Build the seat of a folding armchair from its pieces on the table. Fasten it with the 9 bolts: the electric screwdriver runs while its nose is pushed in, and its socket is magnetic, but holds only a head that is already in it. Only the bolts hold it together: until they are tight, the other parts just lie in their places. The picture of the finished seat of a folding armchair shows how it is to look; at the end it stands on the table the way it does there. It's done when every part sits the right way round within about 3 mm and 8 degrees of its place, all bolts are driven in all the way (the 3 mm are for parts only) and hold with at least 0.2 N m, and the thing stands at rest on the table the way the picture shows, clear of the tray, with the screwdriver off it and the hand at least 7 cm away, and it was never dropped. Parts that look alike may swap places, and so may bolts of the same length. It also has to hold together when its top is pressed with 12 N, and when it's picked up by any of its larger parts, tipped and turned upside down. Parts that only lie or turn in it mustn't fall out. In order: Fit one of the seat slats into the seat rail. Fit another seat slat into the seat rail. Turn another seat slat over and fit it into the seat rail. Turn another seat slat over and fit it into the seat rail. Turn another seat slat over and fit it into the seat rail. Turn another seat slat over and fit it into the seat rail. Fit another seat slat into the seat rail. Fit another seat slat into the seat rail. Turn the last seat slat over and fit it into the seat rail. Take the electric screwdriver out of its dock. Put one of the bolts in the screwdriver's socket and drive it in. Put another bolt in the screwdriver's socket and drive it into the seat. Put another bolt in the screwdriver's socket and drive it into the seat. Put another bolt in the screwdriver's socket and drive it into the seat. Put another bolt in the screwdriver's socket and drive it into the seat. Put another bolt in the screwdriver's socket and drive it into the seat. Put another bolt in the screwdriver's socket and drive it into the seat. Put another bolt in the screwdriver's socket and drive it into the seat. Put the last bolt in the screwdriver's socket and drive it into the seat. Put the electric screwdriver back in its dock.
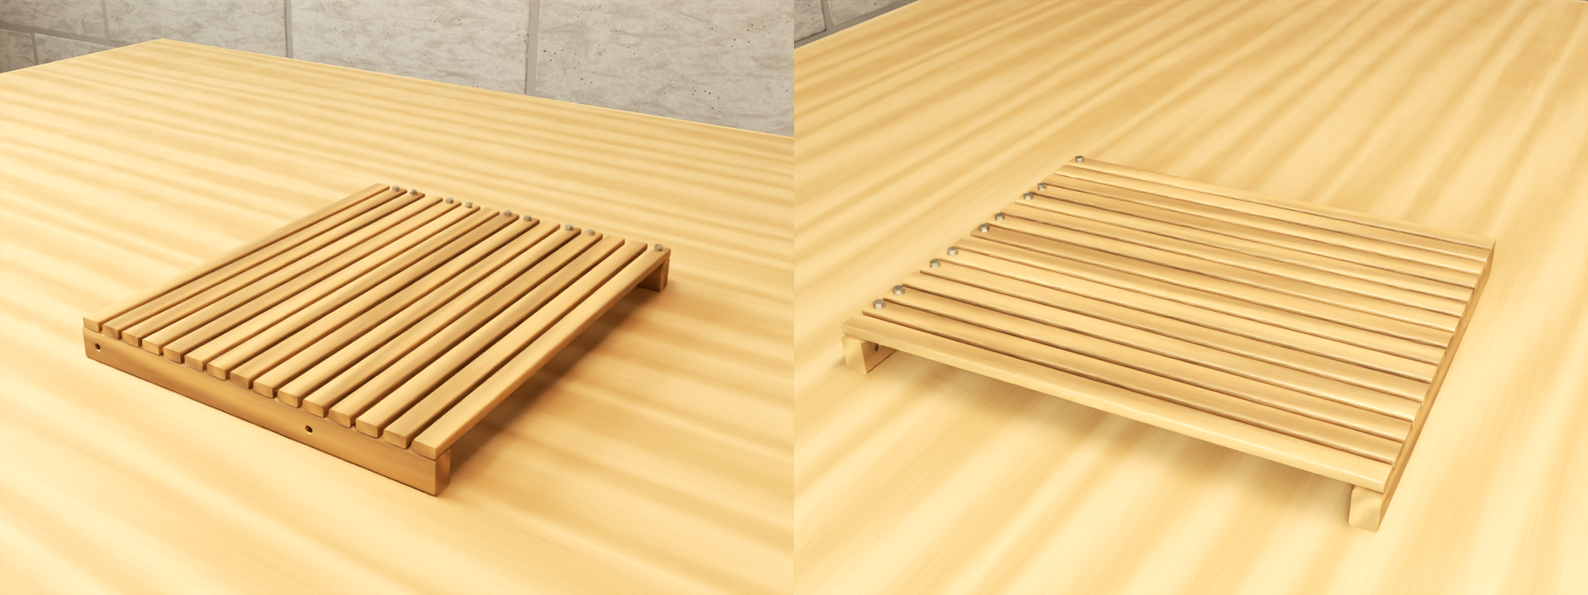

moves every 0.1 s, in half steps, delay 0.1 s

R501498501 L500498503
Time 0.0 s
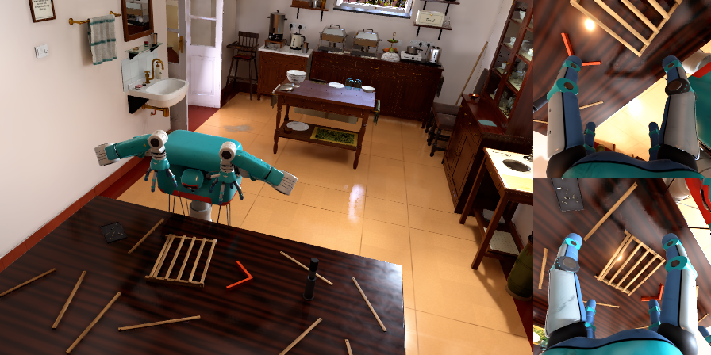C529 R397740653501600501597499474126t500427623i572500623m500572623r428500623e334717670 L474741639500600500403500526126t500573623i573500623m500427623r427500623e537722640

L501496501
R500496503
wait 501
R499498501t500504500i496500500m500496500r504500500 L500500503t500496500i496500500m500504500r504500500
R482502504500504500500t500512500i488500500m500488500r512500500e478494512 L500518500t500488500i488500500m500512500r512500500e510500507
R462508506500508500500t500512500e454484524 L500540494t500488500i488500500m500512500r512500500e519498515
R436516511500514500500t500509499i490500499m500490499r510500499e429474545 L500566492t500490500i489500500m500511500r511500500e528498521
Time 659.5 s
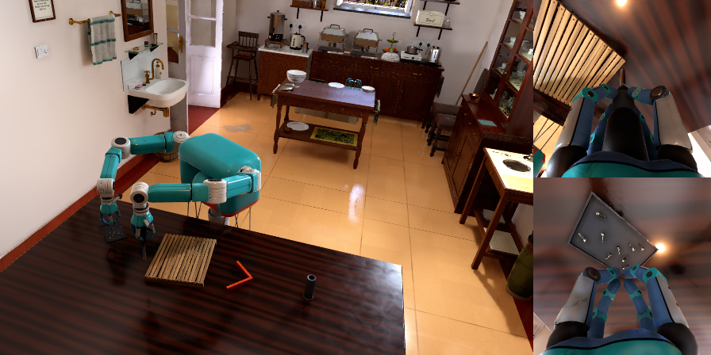C529 R333806657501600500542499409012t500487623i513500623m500512623r487500623e330738729 L393766586499600502484502401023t500519622i518500623m500483622r482500622e465715602

R528528498500432500500 Lt498476485i477506486m490523486r533505475
R520518498500452500500 Lt498477486i477506487m490523486r533505475
R511508500500474500500 Lt498477486i477506487m490523486r533505475
Lt498476485i477507486m490523486r533505475
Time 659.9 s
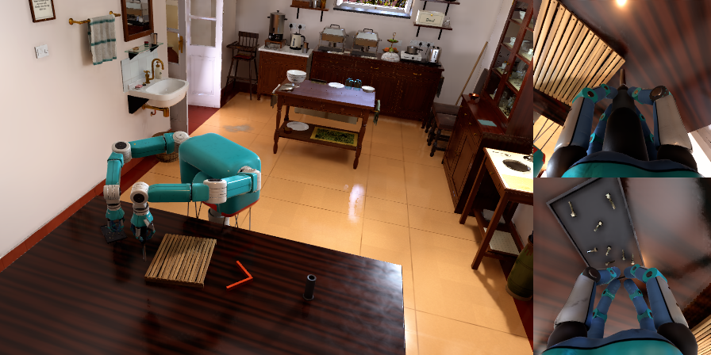C529 R340814656501600500586499449012t500487623i513500623m500512623r487500623e331743727 L393766586499600502484502401023t500519622i518500623m500483622r482500622e465715602

Lt498476485i477507486m490523486r533505475
Lt498476485i477507486m490523486r533505475
Lt498477486i477507487m490523486r533505475
Lt498477486i477507487m490523486r533505475
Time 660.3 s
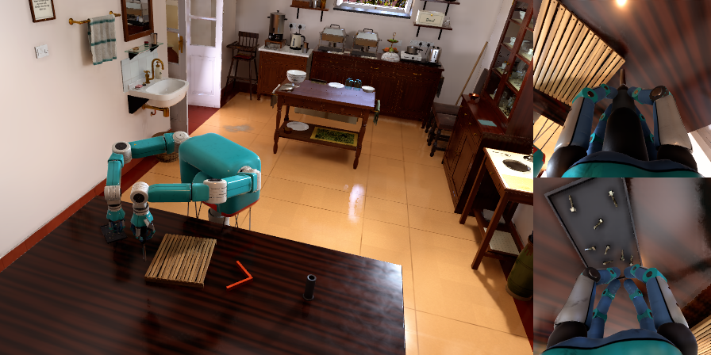C529 R341815656501600500588499452012t500487623i513500623m500512623r487500623e331743726 L393766586499600502484501401023t500519622i518500623m500483622r482500622e465715602

Lt498476485i477507486m490523486r533505475
Lt498476485i477507486m490523486r533505475
Lt498476485i477507486m490523486r533505475
Lt498477486i477507487m490523486r533505475
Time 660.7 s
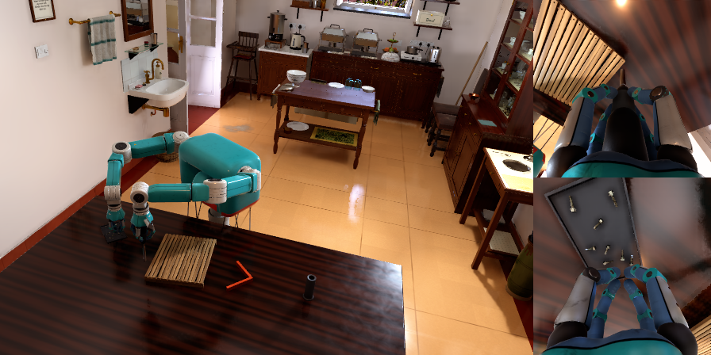C529 R341815656501600500588499452012t500487623i513500623m500512623r487500623e331743726 L393766586499600502484501401023t500519622i518500623m500483622r482500622e465715602

Lt498477486i477507487m490523486r533505475
Lt498476485i477507486m490523486r533505475
Lt498476485i477507486m490523486r533506475
Lt498476485i477507486m490523486r533506475
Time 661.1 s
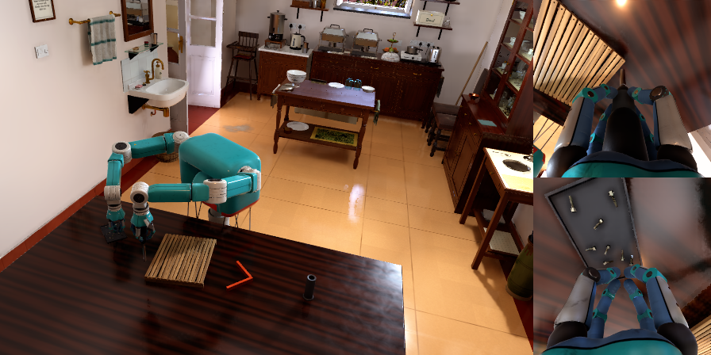C529 R341815656501600500588499452012t500487623i513500623m500512623r487500623e331743726 L393766586499600502484501401023t500519622i518500623m500483622r482500622e465715602

Lt498477485i477507486m490523486r533506475
Lt498477485i477507486m490523486r533506475
Lt498477486i477507486m490523486r533506475
Lt498477486i477507486m490523486r533506475
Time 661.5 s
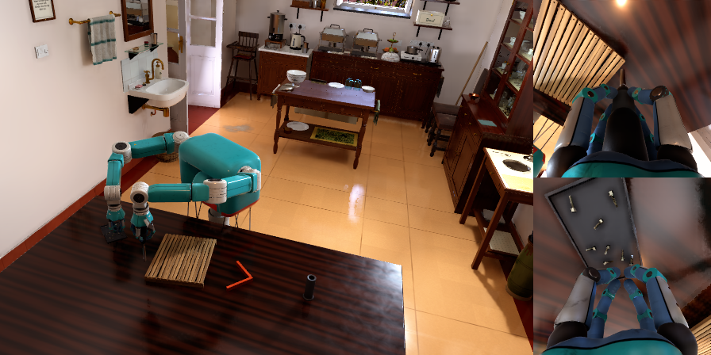C529 R341815656501600500588499452012t500487623i513500623m500512623r487500623e331743726 L393766586499600502484501401023t500519622i518500623m500483622r482500622e465715602

Lt498477486i477507486m490523486r533506475
Lt498477486i477507486m490523486r533506475
Lt498477486i477507486m490523486r533506475
Lt498477486i477507486m490522486r533506475
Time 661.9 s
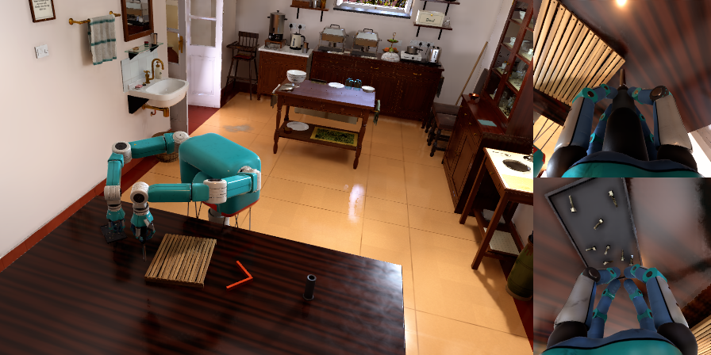C529 R341815656501600500588499452012t500487623i513500623m500512623r487500623e331743726 L393766586499600502484501401023t500519622i518500623m500483622r482500622e465715602

Lt498477486i477507486m490522486r533506475
Lt498477486i477507486m490522486r533506475
Lt498477486i477507486m490523486r533506475
Lt498477486i477507486m490523486r533506475
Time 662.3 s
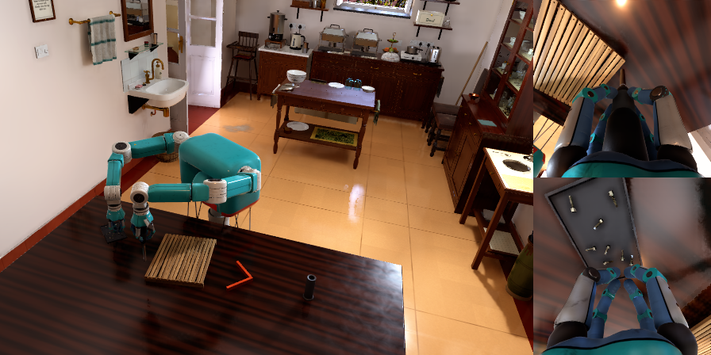C529 R341815656501600500588499452012t500487623i513500623m500512623r487500623e331743726 L393766586499600502484501401023t500519622i518500623m500483622r482500622e465715602

Lt498477486i477507486m490522486r533506475
Lt498477486i477507486m490522486r533506475
Lt498477486i477507486m490522486r533506475
Lt498477486i477507486m490522486r533506475
Lt498477486i477507486m490522486r533506475
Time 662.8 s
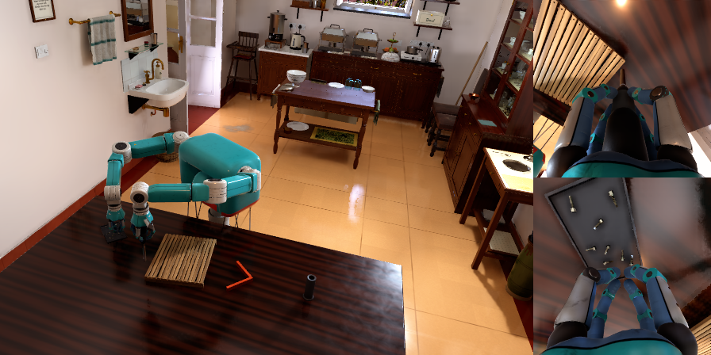C529 R341815656501600500588499452012t500487623i513500623m500512623r487500623e331743726 L393766586499600502484501401023t500519622i518500623m500483622r482500622e465715602

Lt498477486i477507486m490522486r533506475
Lt498477486i477507486m490522486r533506475
Lt498477486i477507486m490522486r533506475
Lt498477486i477507486m490522486r533506475
Lt498477486i477507486m490522486r533506475
Lt498477486i477507486m490522486r533506475
Lt498477486i477507486m490522486r533506475
R498502513e495494510 Lt498477486i477507486m490522486r533506475
